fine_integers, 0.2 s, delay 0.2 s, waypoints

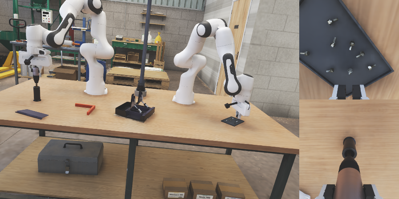R 372 -677 205, 0 0 -100, -1 -100 0, 37. L 380 684 37, 0 0 -100, -100 -7 0, 8. Camera 1781 46 527, -95 2 -30, -1 99 10
37157,-67669,20512,-31402,214,-25,3713,37954,68388,3736,22968,-21409,31,837

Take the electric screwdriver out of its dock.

37248,-67685,27285,-31421,95,39,2717,37942,68380,3699,22849,-21538,-17,919
